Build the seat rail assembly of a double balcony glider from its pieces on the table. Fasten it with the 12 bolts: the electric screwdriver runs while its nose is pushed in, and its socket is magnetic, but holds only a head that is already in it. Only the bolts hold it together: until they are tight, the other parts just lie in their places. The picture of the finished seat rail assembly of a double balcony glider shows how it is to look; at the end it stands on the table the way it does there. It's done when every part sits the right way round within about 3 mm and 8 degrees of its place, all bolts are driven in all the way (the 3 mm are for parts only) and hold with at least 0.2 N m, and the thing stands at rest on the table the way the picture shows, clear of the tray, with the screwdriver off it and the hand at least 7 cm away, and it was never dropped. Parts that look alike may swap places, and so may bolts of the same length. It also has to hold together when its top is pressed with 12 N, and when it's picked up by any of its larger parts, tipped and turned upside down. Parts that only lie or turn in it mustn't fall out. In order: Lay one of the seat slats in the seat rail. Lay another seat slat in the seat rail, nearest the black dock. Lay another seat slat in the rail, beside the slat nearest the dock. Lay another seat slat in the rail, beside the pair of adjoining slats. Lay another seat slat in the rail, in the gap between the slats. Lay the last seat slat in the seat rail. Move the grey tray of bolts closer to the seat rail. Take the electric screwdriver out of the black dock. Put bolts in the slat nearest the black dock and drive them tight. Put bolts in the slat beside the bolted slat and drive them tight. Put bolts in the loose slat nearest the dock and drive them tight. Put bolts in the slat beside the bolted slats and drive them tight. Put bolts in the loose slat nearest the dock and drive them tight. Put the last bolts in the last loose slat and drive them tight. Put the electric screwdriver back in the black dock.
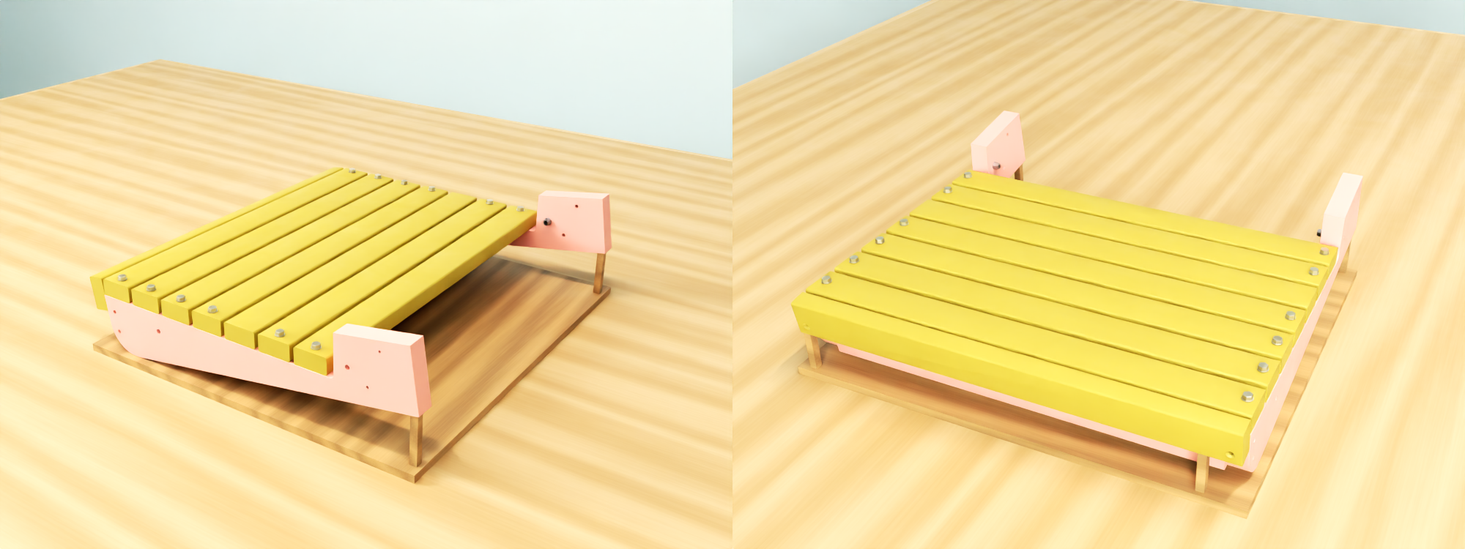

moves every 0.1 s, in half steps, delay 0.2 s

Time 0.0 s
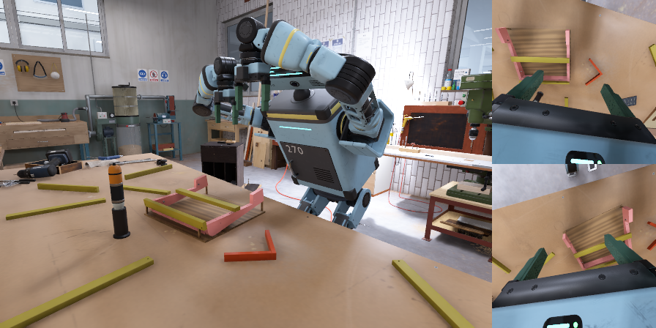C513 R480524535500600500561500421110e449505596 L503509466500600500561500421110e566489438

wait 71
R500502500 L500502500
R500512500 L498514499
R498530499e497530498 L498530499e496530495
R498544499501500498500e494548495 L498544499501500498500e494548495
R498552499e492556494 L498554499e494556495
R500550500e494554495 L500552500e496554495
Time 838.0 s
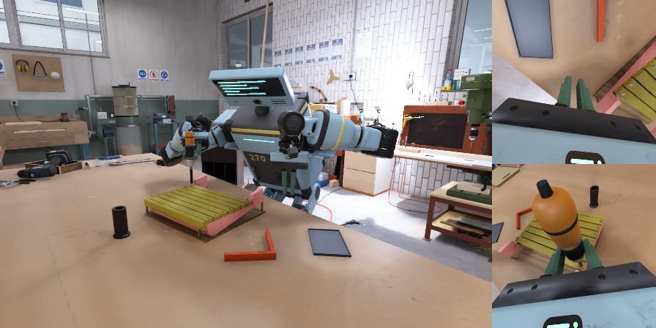C513 R444556520488556418401500514035e403570607 L531572457500600499405500530011e605535471

hold
hold
R502504501
R502500501
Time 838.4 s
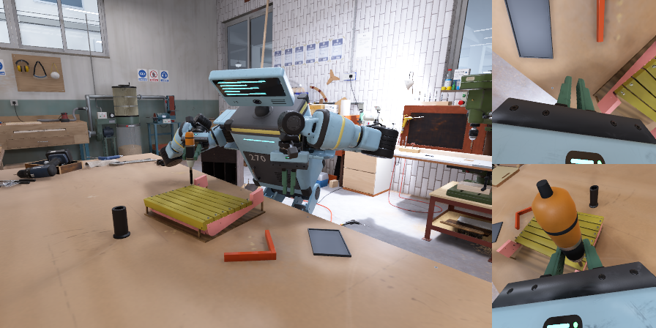C513 R444557520488556418401499514035e403570608 L531572458500600499405500530011e605535471

R500498500
hold
hold
hold
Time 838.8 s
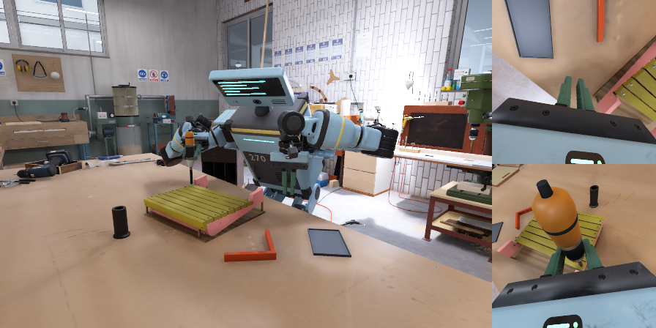C513 R444556520488556418401500514035e403570607 L531572457500600499405500530011e605535471

hold
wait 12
R498500499
R497500498
hold
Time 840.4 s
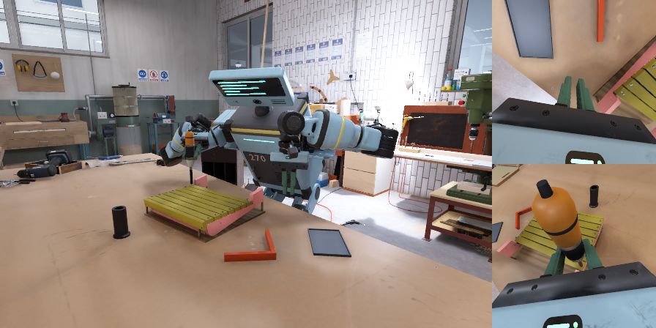C513 R444556520488556418401500514035e403570607 L531572457500600499405500530011e605535471

R501500498
hold
R504500498
R504500501
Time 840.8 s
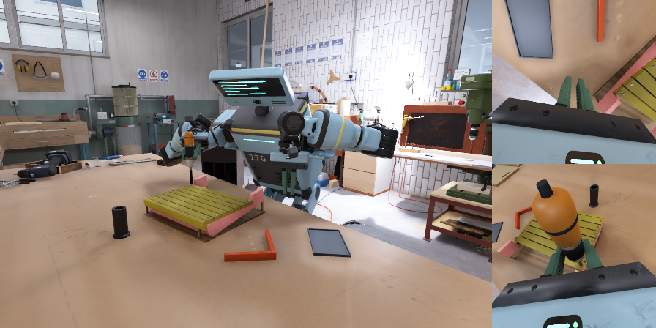C513 R444556519488556418401500514035e403570607 L531572458500600499405500530011e605535471

R503500502
R502500504
R501500506
R499500504
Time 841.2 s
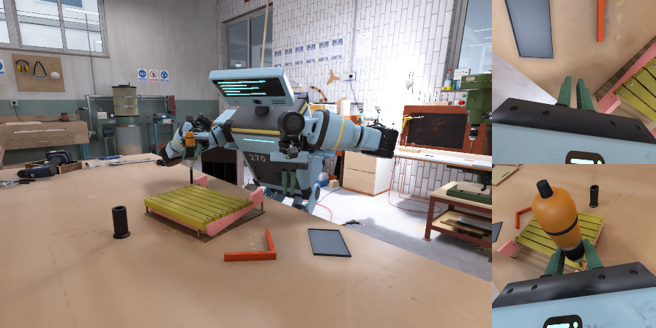C513 R444556520488556418401499514035e404570607 L531572457500600499405500530011e605535471

R498500503
R496500502
R496500499
hold
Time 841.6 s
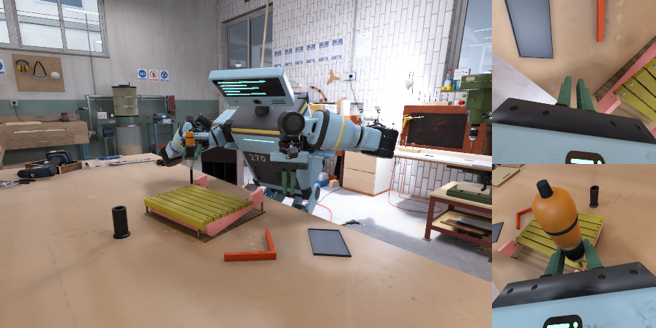C513 R444556520488555418401500514035e403570608 L531572457500600499405500530011e605535471

R497502498
R500500497
R502500497
hold
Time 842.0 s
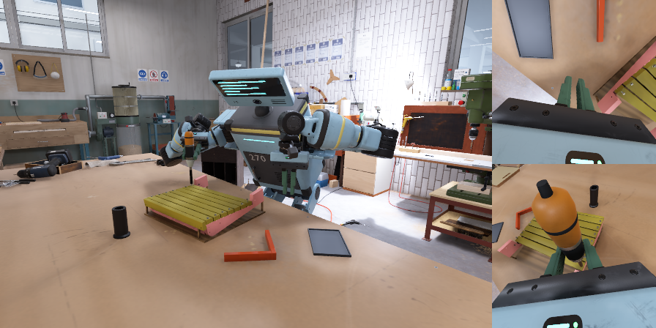C513 R443556520489556418401500514035e403570608 L532572458500600499405500530011e605535471

R503500500
R503500502
hold
R500500503
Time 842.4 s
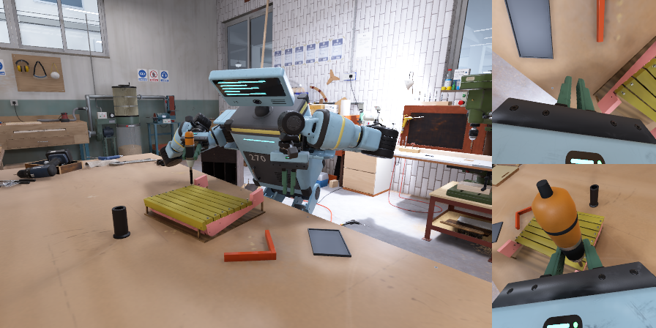C513 R444556519488556418401500514035e404570607 L531572457500600499405500530011e605535471

R499500504
R498500503
R497500500
R497500498
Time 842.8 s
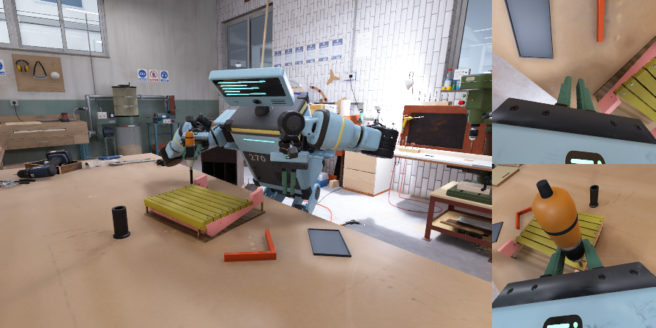C513 R444556520488556418401500514035e403570608 L531572457500600499405500530011e605535471

hold
R501500498
hold
R503500500
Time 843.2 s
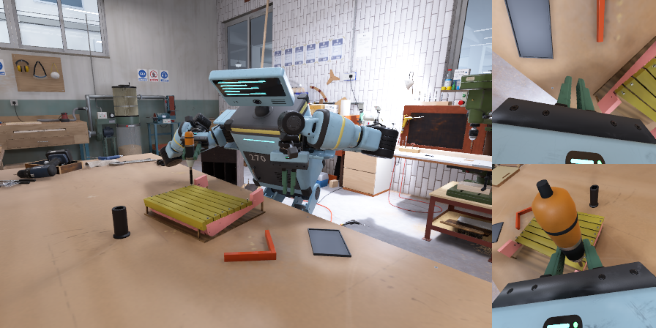C513 R444556520489556418401500514035e403570607 L532572457500600499405500530011e605535471

R502500501
R500500503
hold
R499500502
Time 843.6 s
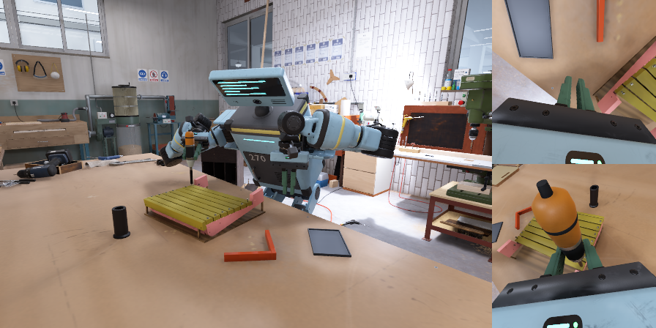C513 R444556519488556418401500514035e403570607 L531572457500600499405500530011e605535471

hold
hold
R498500499
hold
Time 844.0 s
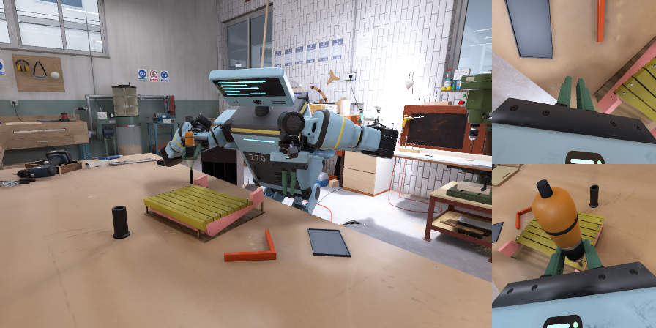C513 R444556520488556418401500514035e403570607 L531572457500600499405500530011e605535471

R502500501
hold
hold
hold
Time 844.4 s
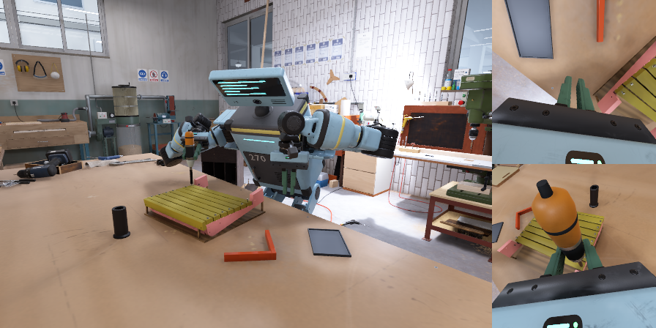C513 R444556520488556418401500514035e403570607 L531572457500600499405500530011e605535471

hold
Re536560470
hold
R498504499
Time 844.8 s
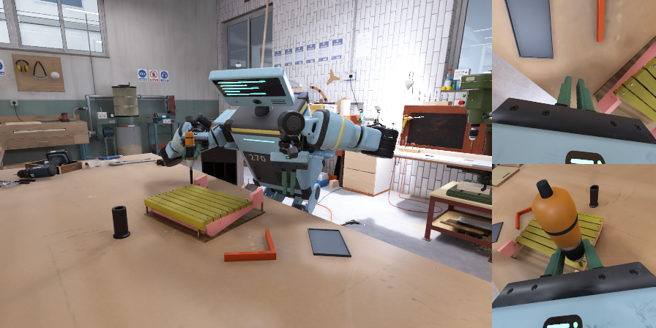C513 R444556520488556418401500514035e406575605 L531572458500600499405500530011e605535471

R500508500
hold
hold
R500506500
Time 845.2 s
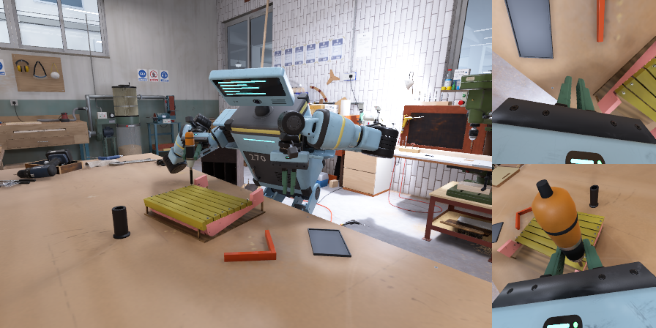C513 R444557520488555418401500514035e408578604 L532572458500600499405500530011e605535471

hold
hold
R498506499
hold
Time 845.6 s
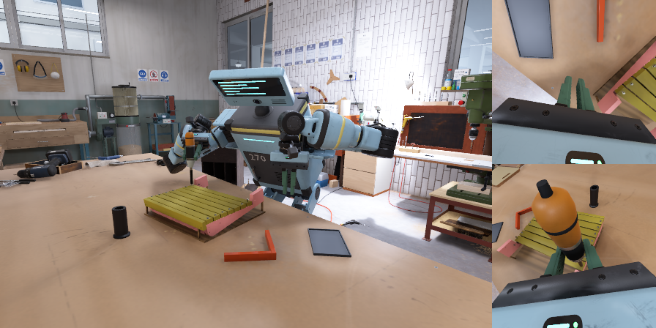C513 R444557520488555418401500514035e408578604 L532572458500600499405500530011e605535471

R500506500
hold
R500508500
hold
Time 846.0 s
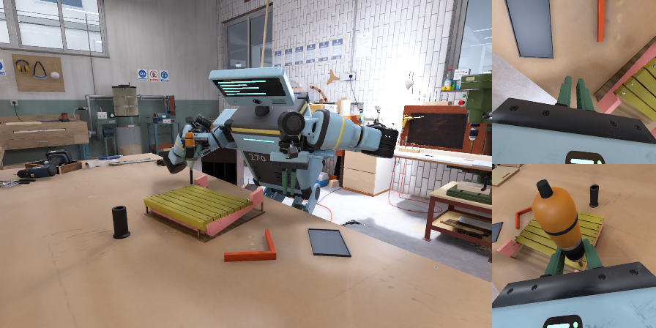C513 R444557520488555418401500514035e408578604 L532572458500600499405500530011e605535471

hold
hold
hold
hold
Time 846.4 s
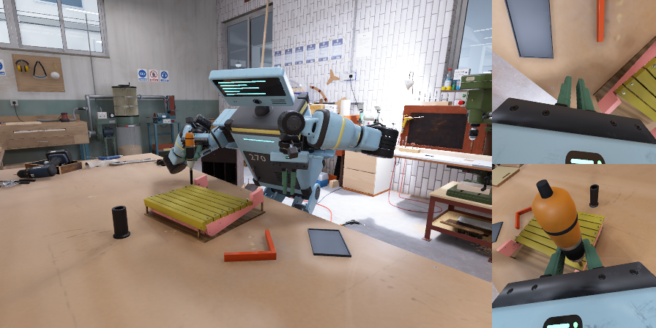C513 R444557520488555418401500514035e408578604 L532572458500600499405500530011e605535471

hold
hold
R500508500
hold
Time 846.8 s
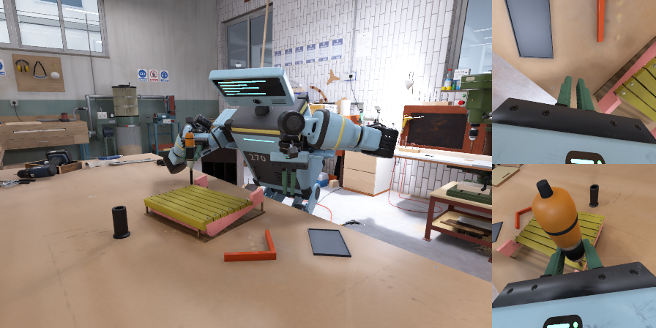C513 R444557520488555418401500514035e408578604 L532572458500600499405500530011e605535471

hold
hold
hold
Re508512493
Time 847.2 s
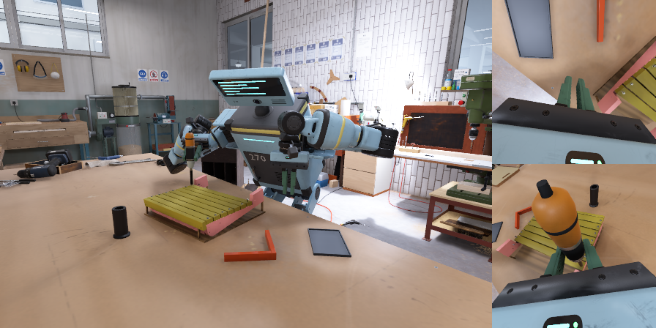C513 R444558520488555418401500514035e408579605 L532572458500600499405500530011e605535471

hold
hold
hold
R500498500
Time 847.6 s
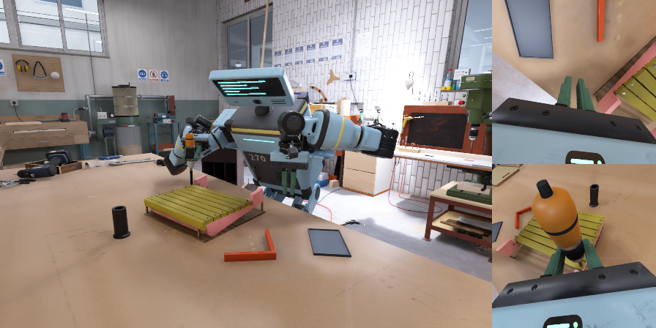C513 R444558520488555418401500514035e409580604 L532572457500600499405500530011e605535471

R501484498
R509472492503498500500
R521460483500494500500
R540466470498486499500
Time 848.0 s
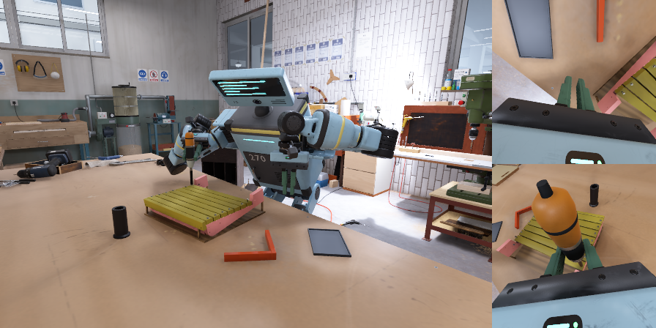C513 R444555519489557418401500514035e409578600 L531572457500600499405500530011e605535471

R564474453498478499500
R582480439500470500500
R590482433499468502500
R590486433497466500500
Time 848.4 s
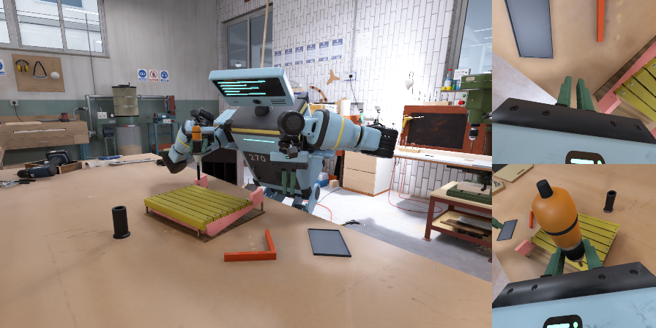C513 R457549509502557418400500498035e413573587 L531572457500600499405500530011e605535471

R587490433498466499500
R583492435498466499500
R583492438498466499500
R589496437498466499500
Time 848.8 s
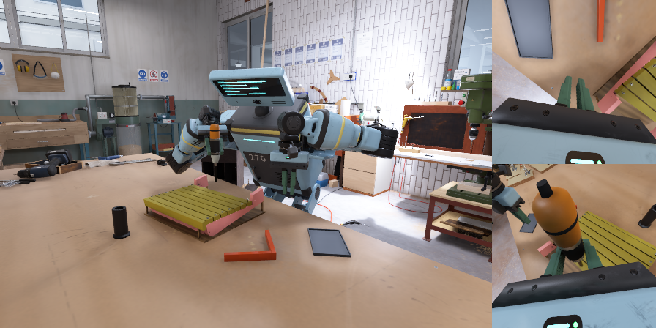C513 R476547495522557421404500473035e422570574 L531572457500600499405500530011e605535471

R590500438498468499500
R587504443497470500500
R577508446497472500500
R558510457498478499500
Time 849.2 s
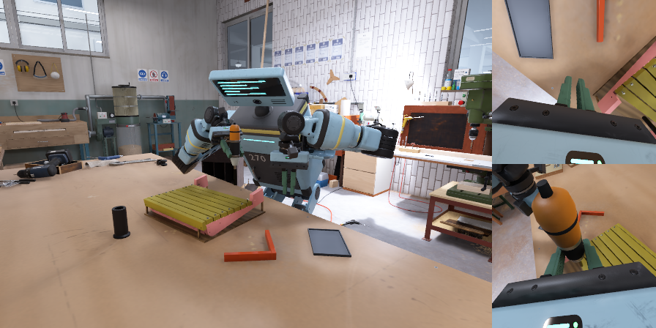C513 R495548481541557428413500451035e433567563 L531572457500600499405500530011e605535471

R538512471498484499500
R521512483498492499500
R506510495
R500508500
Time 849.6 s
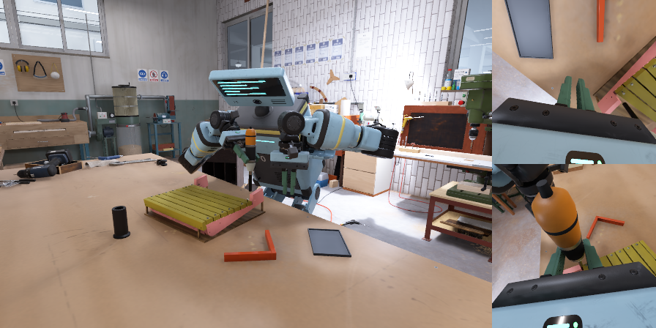C513 R505551474549556434420500440035e439567558 L531572457500600499405500530011e605535471

R498506499
R497506498
R498506499
R497504500
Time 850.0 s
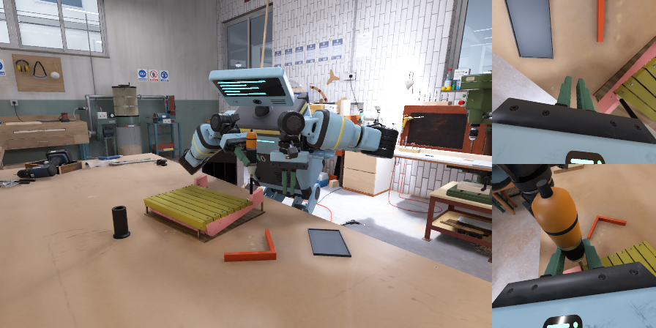C513 R505552473549556433420500440035e439568559 L531572457500600499405500530011e605535471

R499504502
hold
R500500500
hold
